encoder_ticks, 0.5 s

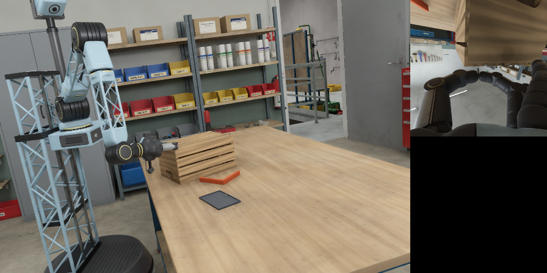R joints 47 51 -3 117 76 87 98, 573 -201 941, 58 81 -14, -82 58 -4, 0, tips 0 -12 158, 30 115 165, 0 10 161, -30 114 166. Torso joints 505. Base. Camera 860 -1593 1250, -10 97 -20, 99 7 -13
2585,2633,2009,3380,2907,3040,3167,0,0,-12,158,30,115,165,0,10,161,-30,114,166,505,0,0,2048

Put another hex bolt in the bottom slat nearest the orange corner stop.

2584,2635,2009,3379,2903,3039,3159,0,0,-11,157,30,115,165,0,8,159,-30,119,161,505,0,0,2048
